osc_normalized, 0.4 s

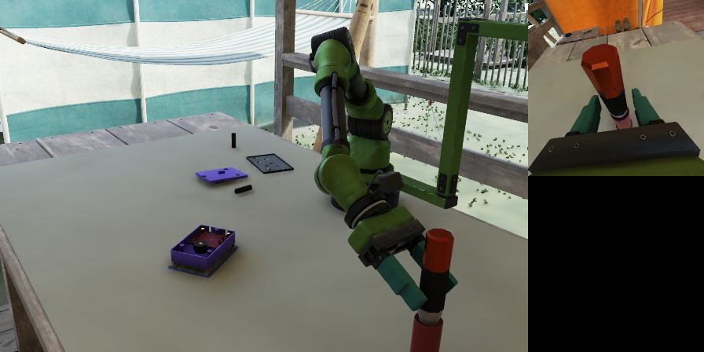R 379 508 145, -5 87 -50, 100 5 -1, 56. Camera 923 905 548, -53 -77 -35, -83 56 1

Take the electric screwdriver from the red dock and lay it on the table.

[-0.002, -0.003, -0.001, 0.000, 0.000, 0.000, 0.50]
